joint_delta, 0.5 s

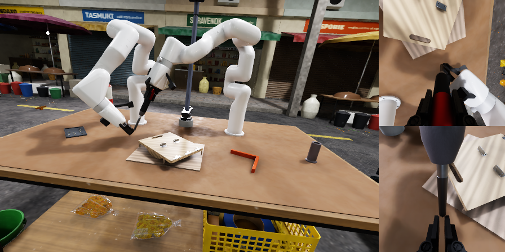R joints 54 21 -59 132 50 78 -160, 405 -231 83, -34 56 -75, 85 52 1, 8. L joints 46 -1 12 123 -2 33 129, 348 -139 250, 23 -35 -91, 89 -30 34, 30. Camera 1171 141 391, -94 -9 -32, -12 99 7

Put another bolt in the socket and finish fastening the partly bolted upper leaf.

R604527363504497535478501 L491469490494523563465485
